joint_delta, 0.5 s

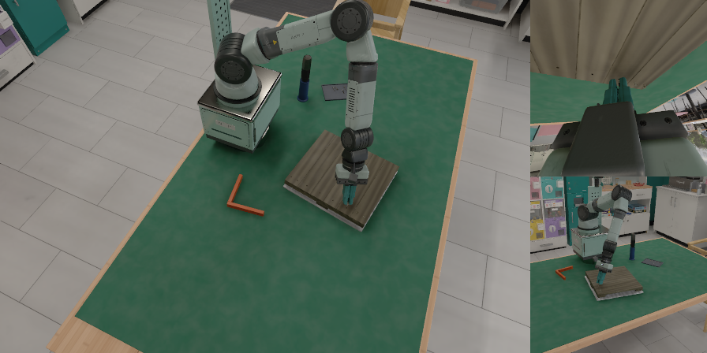R joints -17 58 -32 113 -139 -5 27, 466 -180 73, 17 -39 -90, 92 39 0, 6. Camera 463 -848 1108, -23 51 -83, 91 41 0

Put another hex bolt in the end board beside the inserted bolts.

R511506510497501509495494
